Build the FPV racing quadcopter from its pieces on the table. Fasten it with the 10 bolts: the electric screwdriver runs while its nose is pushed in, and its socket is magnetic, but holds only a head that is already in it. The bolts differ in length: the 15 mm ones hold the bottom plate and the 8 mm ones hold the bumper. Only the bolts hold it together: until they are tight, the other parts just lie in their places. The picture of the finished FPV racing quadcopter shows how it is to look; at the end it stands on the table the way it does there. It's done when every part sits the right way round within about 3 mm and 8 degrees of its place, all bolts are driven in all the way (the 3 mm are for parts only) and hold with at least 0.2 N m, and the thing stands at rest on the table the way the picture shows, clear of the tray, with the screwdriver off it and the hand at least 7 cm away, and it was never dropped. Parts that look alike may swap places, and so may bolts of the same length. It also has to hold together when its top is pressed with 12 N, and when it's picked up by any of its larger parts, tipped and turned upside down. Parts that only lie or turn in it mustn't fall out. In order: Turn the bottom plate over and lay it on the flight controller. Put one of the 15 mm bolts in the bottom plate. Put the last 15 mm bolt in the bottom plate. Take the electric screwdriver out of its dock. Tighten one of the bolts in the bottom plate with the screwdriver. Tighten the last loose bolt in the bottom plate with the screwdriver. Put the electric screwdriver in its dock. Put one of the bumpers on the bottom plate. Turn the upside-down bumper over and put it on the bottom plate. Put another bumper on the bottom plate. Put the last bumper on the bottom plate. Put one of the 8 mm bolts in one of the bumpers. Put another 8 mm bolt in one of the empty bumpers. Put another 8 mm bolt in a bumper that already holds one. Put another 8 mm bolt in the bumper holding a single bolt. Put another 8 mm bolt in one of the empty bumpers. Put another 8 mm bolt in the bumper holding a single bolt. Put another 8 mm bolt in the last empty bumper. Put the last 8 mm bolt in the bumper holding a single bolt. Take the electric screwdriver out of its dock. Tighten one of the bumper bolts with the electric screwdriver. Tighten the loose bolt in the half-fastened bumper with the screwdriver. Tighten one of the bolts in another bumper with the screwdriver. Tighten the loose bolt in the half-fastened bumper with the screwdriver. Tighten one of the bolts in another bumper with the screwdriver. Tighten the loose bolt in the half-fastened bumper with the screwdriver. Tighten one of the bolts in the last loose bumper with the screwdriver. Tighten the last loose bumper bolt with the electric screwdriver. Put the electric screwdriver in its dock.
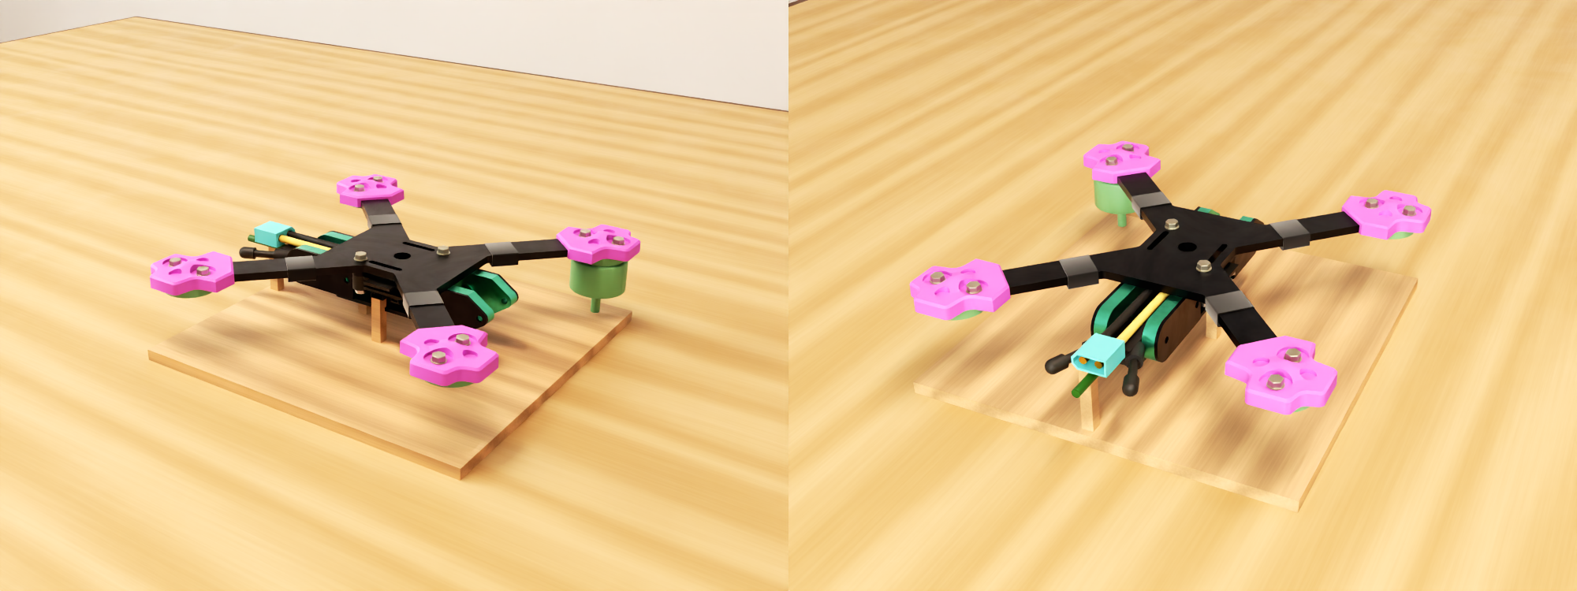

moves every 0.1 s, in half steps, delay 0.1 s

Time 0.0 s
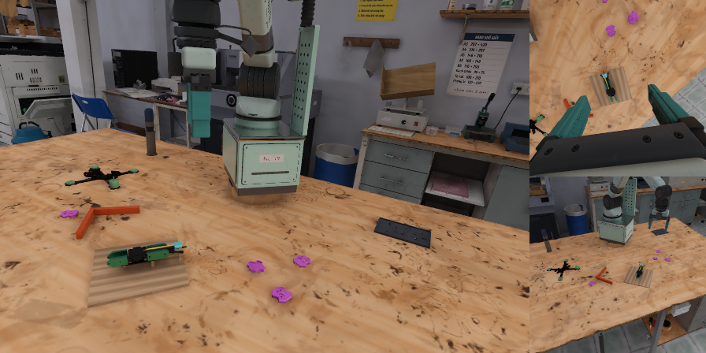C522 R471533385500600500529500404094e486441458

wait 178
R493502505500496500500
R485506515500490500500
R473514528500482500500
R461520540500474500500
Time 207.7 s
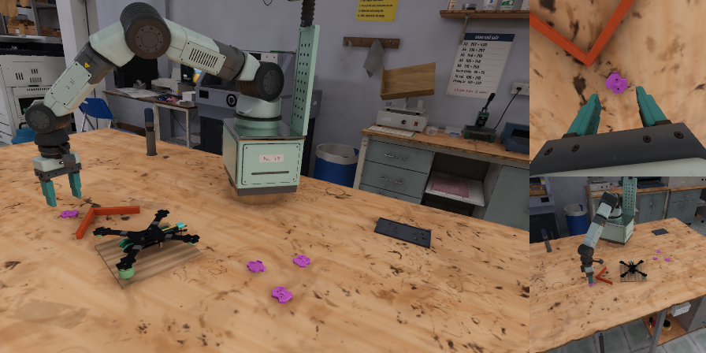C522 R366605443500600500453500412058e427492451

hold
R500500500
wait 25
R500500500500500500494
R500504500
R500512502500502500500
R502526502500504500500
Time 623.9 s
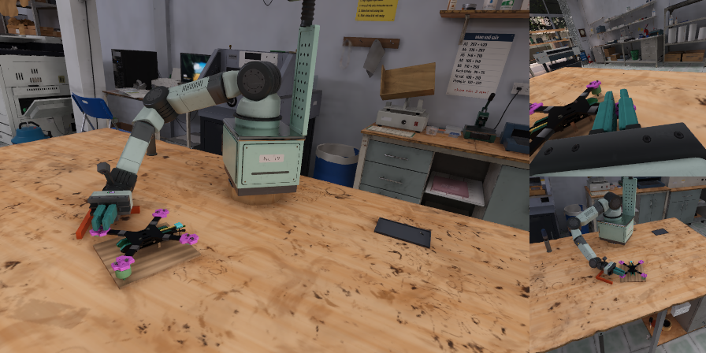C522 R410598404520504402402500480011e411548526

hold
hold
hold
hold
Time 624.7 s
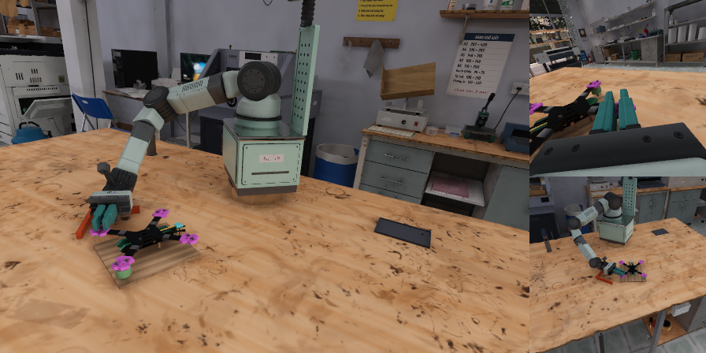C522 R410598404520504402402500480011e411548526

R502490500
R504476497502498498500
R511458494505498493500
R524440487509498486500
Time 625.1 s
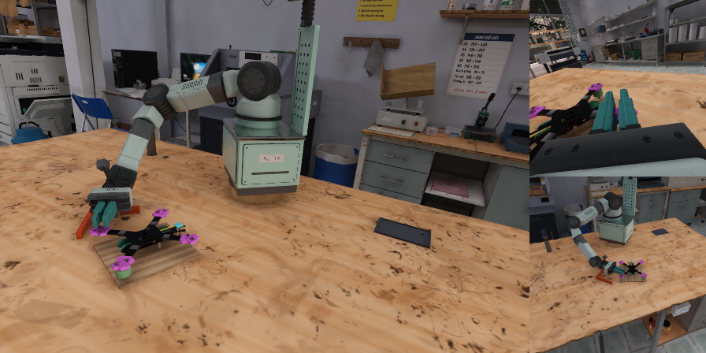C522 R411593403520505402402503480011e410544527

R534428479512496479500
R543424469515496473500
R548432464518496470500
R551440461520496467500
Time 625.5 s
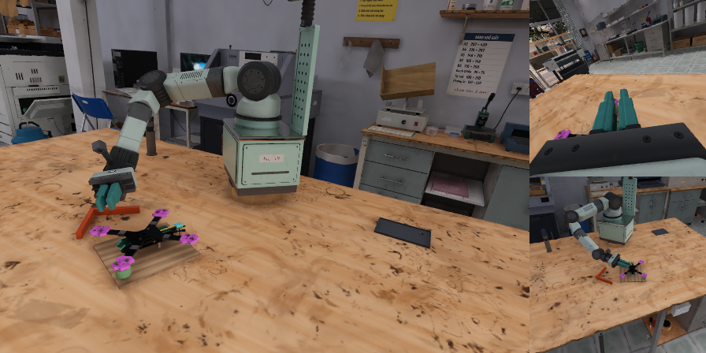C522 R418580398523510403404519479011e408534526

R553450461520496467500
R557454458522496467500
R555460458522496469500
R557464460524498469500
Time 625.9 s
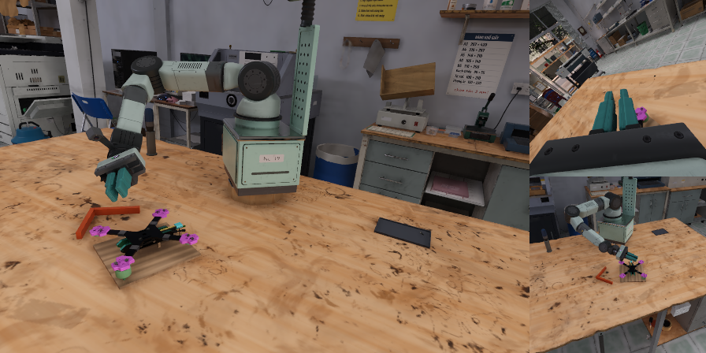C522 R430569389531520407414547482011e404520516

R558468464524498469500
R558472466524498469519
R560472463524500469500
R560476465525502471500
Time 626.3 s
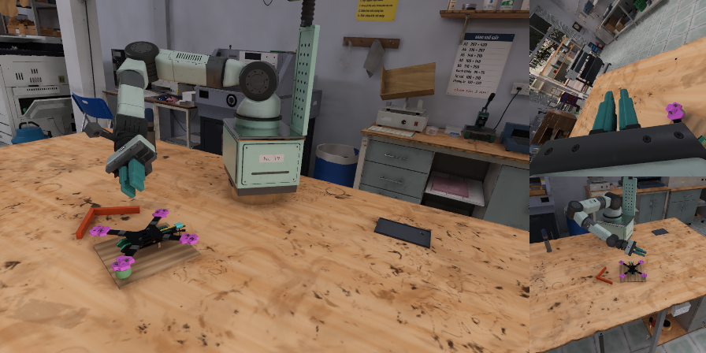C522 R443563381537529412427568492019e404511505

R563478467527502472500
R567480468527502472500
R569480470529502472500e504492450
R568484474529502472500e505496452
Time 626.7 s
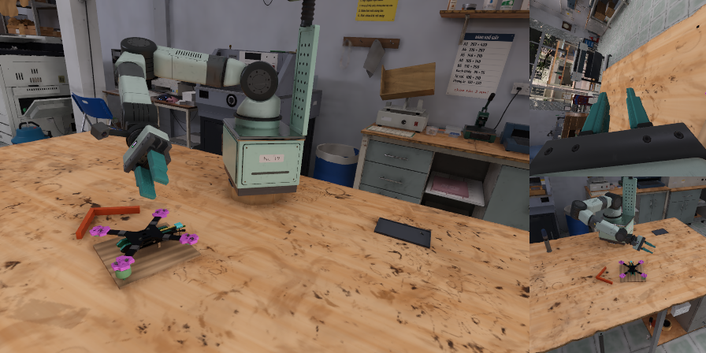C522 R456559375542537417442581507030e405510496

R571484476529504474500e506502450
R571486478530506476500
R573486479530506476500
R576490483532506475500
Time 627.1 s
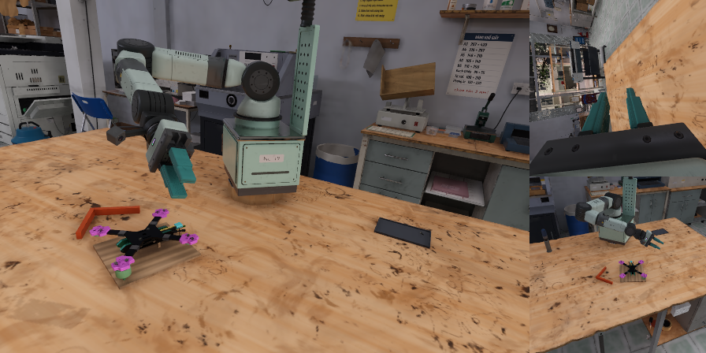C522 R471556370547546425458587527030e407510485

R577494487532508477500
R577494489533508479500
R580494490533508479500
R582494494533508479500
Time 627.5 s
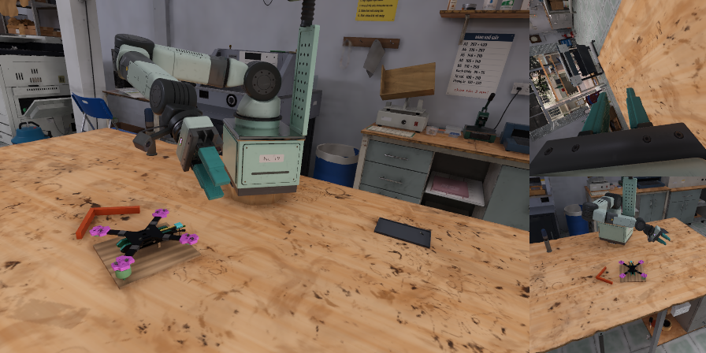C522 R487555368551555434474583549030e411506473

R583496496533510481500
R585498497533512483500
R584502500534512485500e538482437
R586504503534512485500
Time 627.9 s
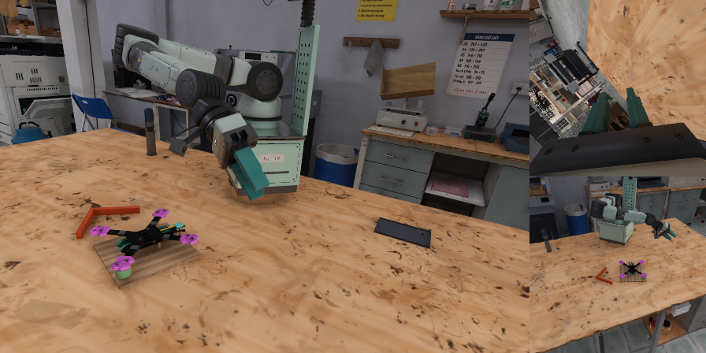C522 R502555367553562443487573567030e416502463

R587504507534512487500
R590504510535514489500e551482439
R589506515535516489500
R589508517535516491500
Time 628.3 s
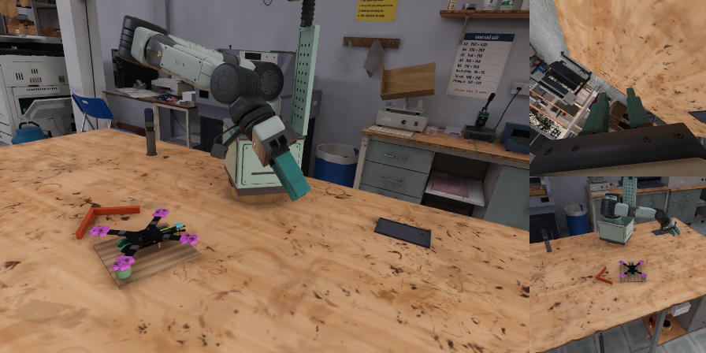C522 R520556369554570454500555583030e426499450

R588510521535516493500
R591512527535516493500e564488444
R592514532536518495500
R597514538536518497500e573490449
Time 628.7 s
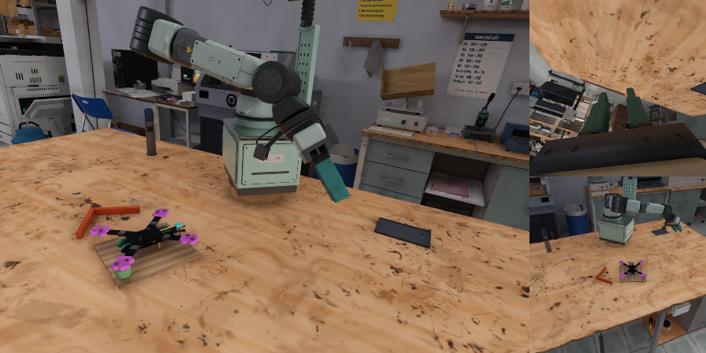C522 R539558374554577466513533594030e438495438

R594518542535520499500
R588524543533520502500e577494456
R587526548533522502500
R584526554531522504500
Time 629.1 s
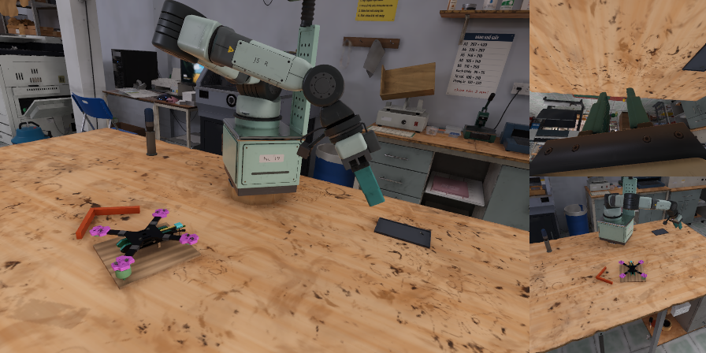C522 R560563384549585480529506596030e458492426

R583526559530522506500e585494467
R580528561530522508500
R580532565530522508500
R581536569529522511500e595506477
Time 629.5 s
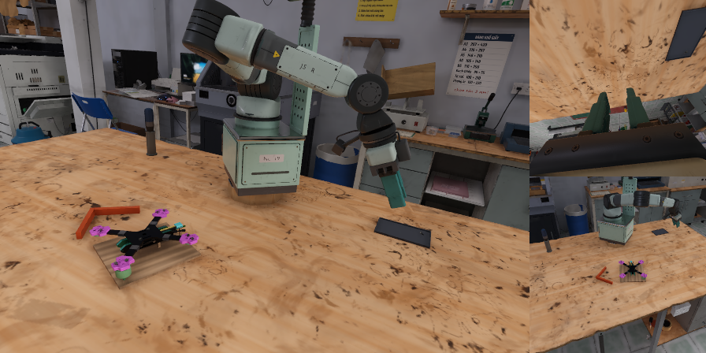C522 R575568395543590490542490590030e471492421

R577536570527524511500
R574538573525524513500
R570540574521524514500e596512493
R566542574519522514500
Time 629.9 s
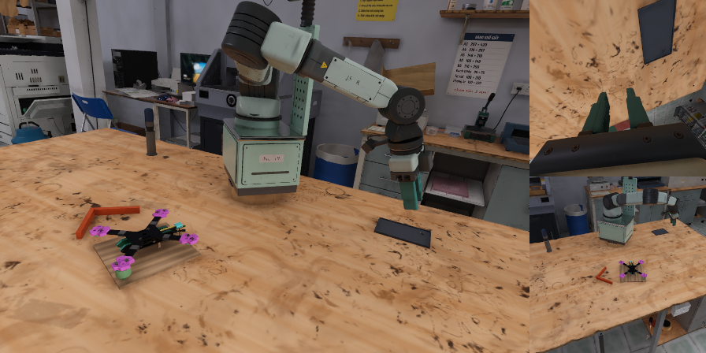C522 R592576412533594501560478577030e496493417

R564548577520522516500
R560550576518522517500
R556554576516522517500e594530510
R554558577514520518500
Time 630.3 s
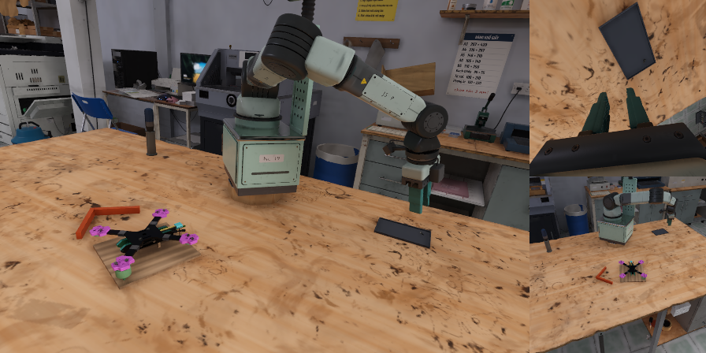C522 R605587428522597509574477563030e517498419

R548562568511520516500
R546568566509518515500
R542572559507516513500e576552523
R538568545504512511500
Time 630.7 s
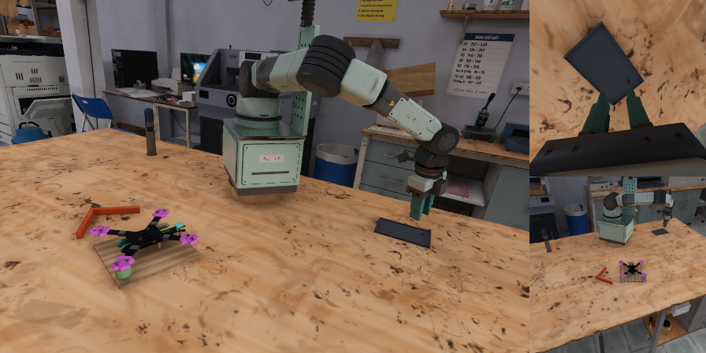C522 R614599440513598514583481553030e531504422

R526554529504508507500
R518536521501504504500
R510518508500502502500
R505506503
